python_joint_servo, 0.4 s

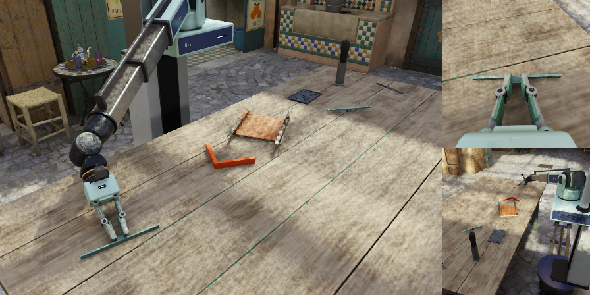R joints 59 73 219 219 56 -44 102, 674 -781 19, 80 -19 -57, -24 -97 0, 17. Torso joints 680. Base. Camera 1288 -1081 610, -59 63 -50, 73 68 0
arm.servo_j([1.028, 1.277, 0.219, 0.219, 0.985, -0.769, 1.787])
arm.gripper.move(0.017)
torso.move(0.680)
base.move(0.000, 0.000, 0.000)

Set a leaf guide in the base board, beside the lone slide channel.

arm.servo_j([1.028, 1.289, 0.217, 0.217, 0.974, -0.775, 1.801])
arm.gripper.move(0.000)
